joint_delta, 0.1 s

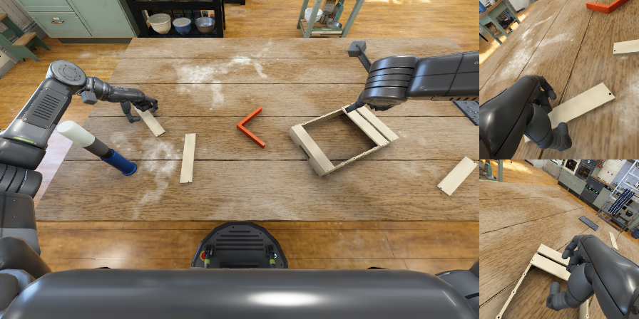R joints -36 130 32 119 56 -78 139, 522 -370 886, 30 -4 -95, 41 -89 17, 30, tips 16 16 107, 16 78 108, 6 44 74, -10 40 66, -21 39 59. L joints 63 53 -45 67 99 -74 -45, 572 356 776, -12 -13 -98, -65 76 -2, 29, tips 16 -17 107, 16 -78 108, 6 -43 74, -10 -40 66, -22 -39 60. Torso joints 185. Base. Head 0 53. Camera 144 0 1247, 46 0 -89, 0 -100 0

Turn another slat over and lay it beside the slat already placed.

R499500500500500500500501t500500500i500500500m500500500r500500499l500500499 L481504500515501516502500t500500500i501500500m500500500r500500500l500500500 B500500500
